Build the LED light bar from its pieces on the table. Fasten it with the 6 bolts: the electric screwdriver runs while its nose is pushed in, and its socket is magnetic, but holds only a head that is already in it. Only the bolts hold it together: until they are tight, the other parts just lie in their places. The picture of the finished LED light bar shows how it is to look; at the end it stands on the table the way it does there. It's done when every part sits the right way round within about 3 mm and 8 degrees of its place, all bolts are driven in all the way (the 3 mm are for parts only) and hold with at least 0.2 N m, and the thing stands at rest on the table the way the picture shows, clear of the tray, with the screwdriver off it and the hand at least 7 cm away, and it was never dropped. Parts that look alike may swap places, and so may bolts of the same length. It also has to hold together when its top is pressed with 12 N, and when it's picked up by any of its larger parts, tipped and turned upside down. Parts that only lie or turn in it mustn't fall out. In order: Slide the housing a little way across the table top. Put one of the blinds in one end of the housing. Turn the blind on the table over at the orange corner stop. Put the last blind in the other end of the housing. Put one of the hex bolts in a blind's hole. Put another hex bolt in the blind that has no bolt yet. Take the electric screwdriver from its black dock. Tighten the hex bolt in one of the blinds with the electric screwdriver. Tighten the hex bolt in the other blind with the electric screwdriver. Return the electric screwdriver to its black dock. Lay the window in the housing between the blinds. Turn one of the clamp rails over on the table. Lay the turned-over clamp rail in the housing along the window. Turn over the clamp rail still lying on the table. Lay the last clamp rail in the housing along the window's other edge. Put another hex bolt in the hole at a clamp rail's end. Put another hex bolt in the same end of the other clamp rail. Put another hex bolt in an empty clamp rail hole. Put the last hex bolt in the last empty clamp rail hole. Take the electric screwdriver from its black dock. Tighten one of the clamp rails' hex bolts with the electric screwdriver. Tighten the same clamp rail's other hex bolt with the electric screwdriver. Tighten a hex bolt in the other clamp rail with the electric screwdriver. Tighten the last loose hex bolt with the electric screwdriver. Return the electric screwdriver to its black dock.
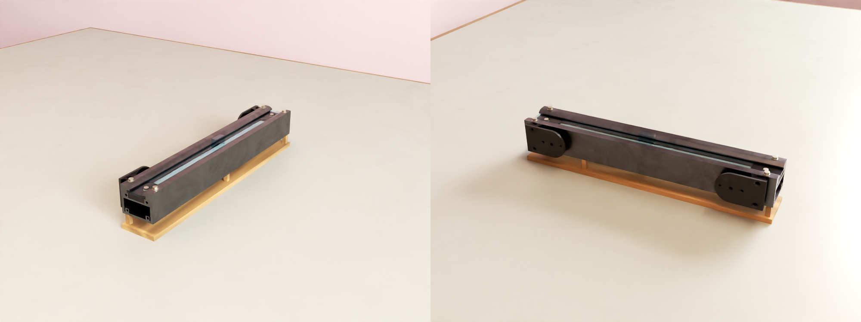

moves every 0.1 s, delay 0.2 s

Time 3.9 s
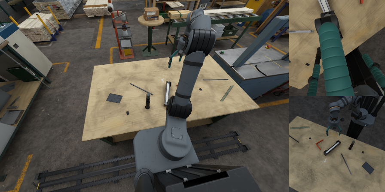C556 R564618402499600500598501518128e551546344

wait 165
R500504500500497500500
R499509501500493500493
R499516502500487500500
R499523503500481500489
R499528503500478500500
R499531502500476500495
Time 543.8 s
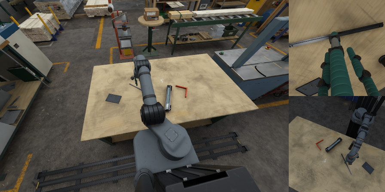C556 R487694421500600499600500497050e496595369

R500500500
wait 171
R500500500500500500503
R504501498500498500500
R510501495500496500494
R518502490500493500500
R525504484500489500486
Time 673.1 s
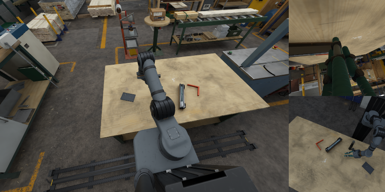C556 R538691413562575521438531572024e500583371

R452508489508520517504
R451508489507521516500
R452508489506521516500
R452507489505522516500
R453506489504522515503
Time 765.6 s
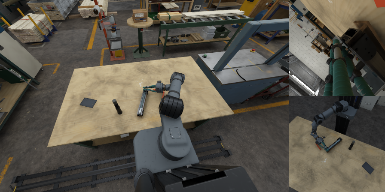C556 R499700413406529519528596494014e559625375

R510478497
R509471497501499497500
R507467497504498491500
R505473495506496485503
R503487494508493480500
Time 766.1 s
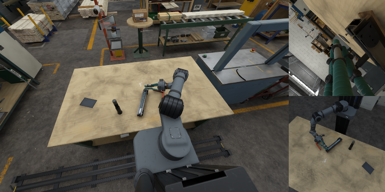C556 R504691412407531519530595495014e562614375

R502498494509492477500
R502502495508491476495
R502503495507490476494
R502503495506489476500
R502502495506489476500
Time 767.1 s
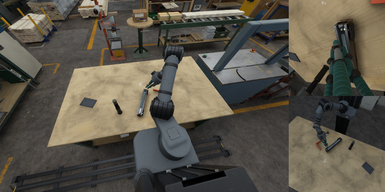C556 R507685406452587511584542536011e535571367

R503501496500486477497
R502501496499485477500
R502501496497485477500
R503501496496485477500
R504501496495485477500
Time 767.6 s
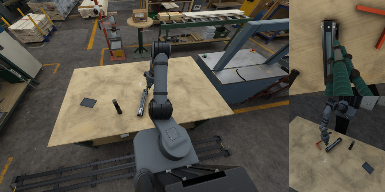C556 R509686403486599505582509556008e517565364

R504500495494485477500
R503499496495487479500
R502499498496491484504
R502500499497495490504
R502501499498498495500
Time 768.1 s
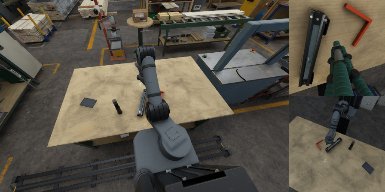C556 R511686400525597497562486577007e500571363

R501500500499499498497
hold
hold
hold
hold
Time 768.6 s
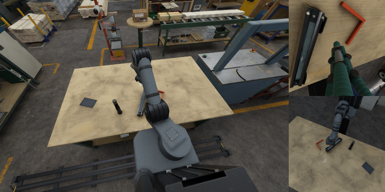C556 R511685400537593496554482582004e495574364

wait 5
B500502500
B501508500
B501516500
B500524500
R498500499 B500530500
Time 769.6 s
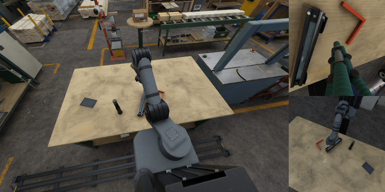C556 R511685400537593496554482582004e494574364

B500537499
B500543499
B501549500
B501554500
B500559499
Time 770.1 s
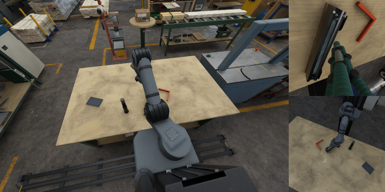C556 R511685400537593496554482582004e495574364

B500562499
B501565500
B501569500
B500571499
B500571499
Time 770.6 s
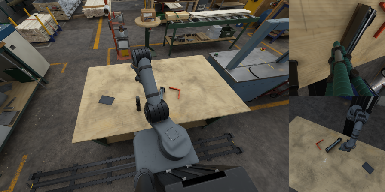C556 R511685400537593496554482582004e495574364

B500571499
B500571499
B501569500
B501567500
B500564499
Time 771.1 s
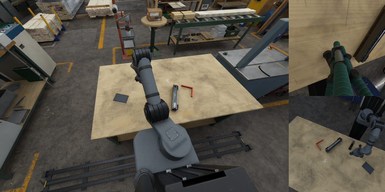C556 R511685400537593496554482582004e495574364

B500561499
B500557500
B500552500
B500546499
B500541499
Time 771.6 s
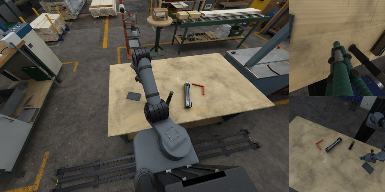C556 R511685400538593496554482582004e492574364

B500534500
B500527500
B500520500
B500513500
hold
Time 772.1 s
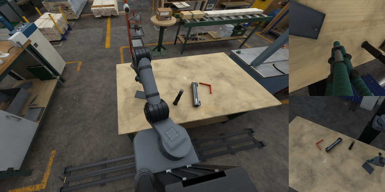C556 R512685400538593496554482582004e496574364

hold
hold
hold
hold
hold
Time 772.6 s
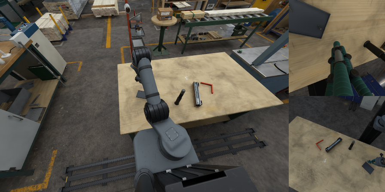C556 R511685400538593496554482582004e495574364

hold
hold
hold
hold
hold
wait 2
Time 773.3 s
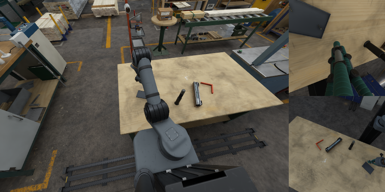C556 R511685400537593496554482582004e495574364

R500501500
R500508500
R501518500
R501526500
R501530500
R501532500
R501533500
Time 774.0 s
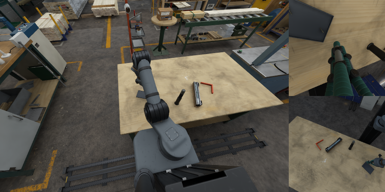C556 R512692400538593495554482582004e495579366

R501530501
R501524501
R501516500
R500510500
R500505500
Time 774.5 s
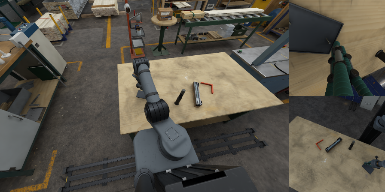C556 R513710400538592495554482582004e494592371

hold
R500500500
hold
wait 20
R499502500
R499504500
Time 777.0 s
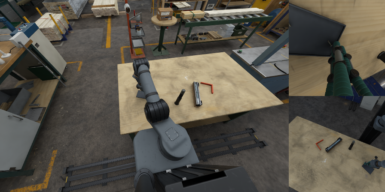C556 R513712400538593496554482582004e494594371

R498505500
R497505501
R495503501
R493501500
R492500500
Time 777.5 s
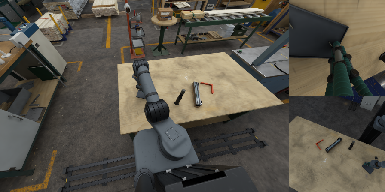C556 R511714400538593496554482582004e493596372

R493500500
R496500500
hold
hold
hold
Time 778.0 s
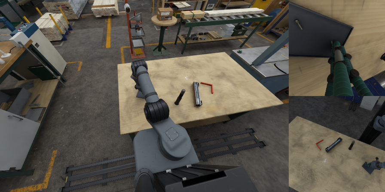C556 R508714400538593496554482582004e491597371

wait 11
R500499500500500500504
R501494500
R502489500500500502512
R500489500501500506500
R499493499501500510517
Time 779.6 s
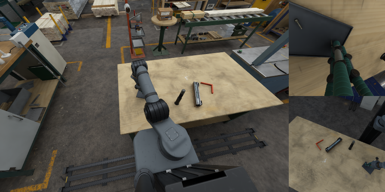C556 R508713400538593496554482582006e491596371

R498496500501500513500
R498497500500500514520
R497497499500500514500
R497497499501500514514
R497497499501500513500
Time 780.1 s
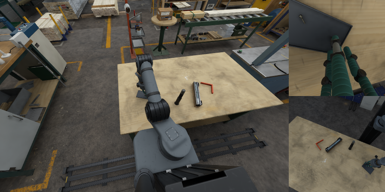C556 R508709400520598498556490582036e500586371

R498497500501501510500
R499498501500501506500
R500500500500500503500
hold
hold
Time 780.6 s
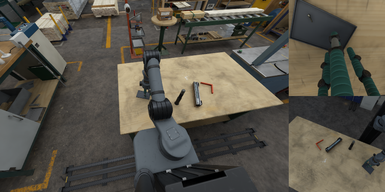C556 R506707400501600500558500581050e509581372

hold
hold
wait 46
R500500500500498500503
R500499500500493500503
R500499499500487500493
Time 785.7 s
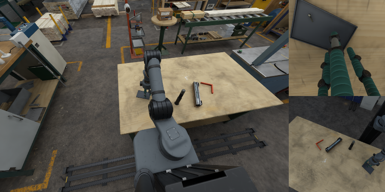C556 R507707400500600500558500582050e510581373

R501498499500481500500
R501498499500476500490
R500498499500474500500
R500498498500475500500
R500498498500474500497
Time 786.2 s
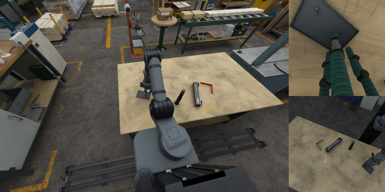C556 R507707399500600500532500595040e511580373

R500499499500475500494
R501502499499475500500
R500505499499478500500
R500510499500485500500
R500512500501492500500
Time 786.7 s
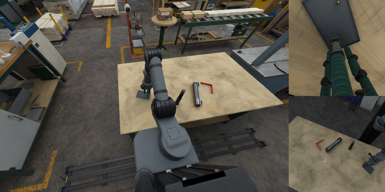C556 R507706399500600500489500599035e512580373

R500507500
R500502500500500500503
R500500500500500500503
R500500500500500500503
R500500500500500500496
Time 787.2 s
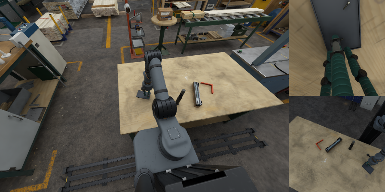C556 R507710398500600500469500595036e511583374

hold
hold
hold
hold
hold
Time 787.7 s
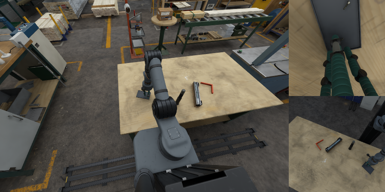C556 R507710398500600500469500595035e511583374

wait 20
R500500500500500500483
hold
R500502500
R500503500
R500503500
R500504500
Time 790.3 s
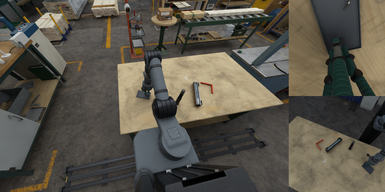C556 R507711398500600500469500595017e511583375

R500505500
R500505500
R501505500
R500504500500501500500
R500503500
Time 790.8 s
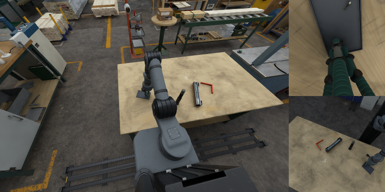C556 R507713398500600500469500595017e511585375

hold
R500501500
R500502500
hold
R500501500
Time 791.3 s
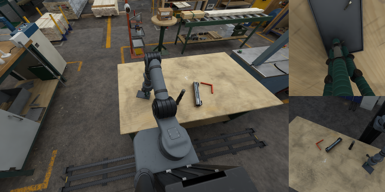C556 R507714398500600499470500595017e511586376

R500501500
R500502500
hold
R500500500
hold
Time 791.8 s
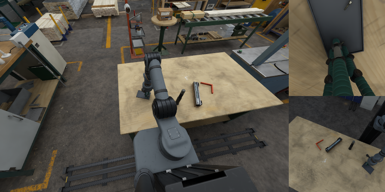C556 R507715399500600500470500595017e511587376

hold
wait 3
R500500500500500500491
hold
hold
hold
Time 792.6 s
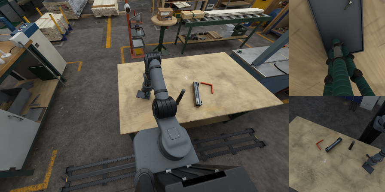C556 R507715398500600500470500595014e511587376

hold
hold
hold
hold
hold
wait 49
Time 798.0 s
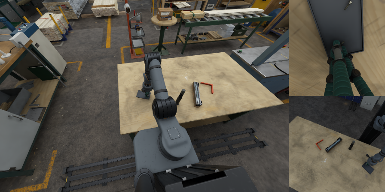C556 R507715398500600500470500595010e511587376

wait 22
R500496500
R500488500
R500477499
R500466499
R500465499
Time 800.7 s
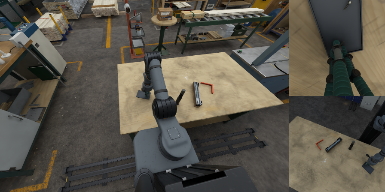C556 R507713398500600500470500595010e511585375

R501474499
R501485500
hold
R500499500
R500500500
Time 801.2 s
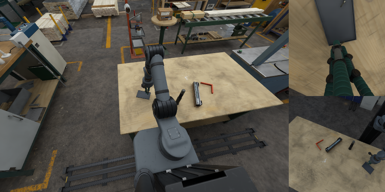C556 R507698398500600500470500595010e513572370

hold
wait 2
B500497500
B500488500
B500475500
B500463500
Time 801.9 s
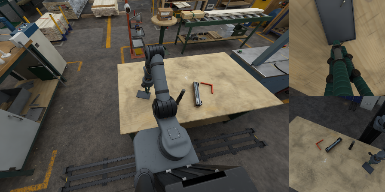C556 R507697398500600500470500595010e513572370

B500453500
B500446500
B500440499
B500437499
B500436500
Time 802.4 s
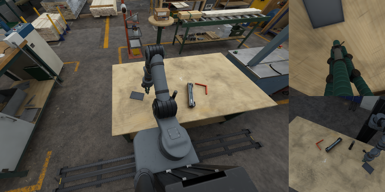C556 R507697398500600500470500595010e516572370

B500438500
B500441500
B500447500
B500456500
B500467500
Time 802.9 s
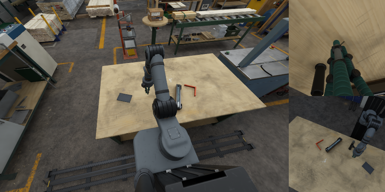C556 R507697398500600500470500595010e513572370

B500478500
B500491500
hold
hold
hold
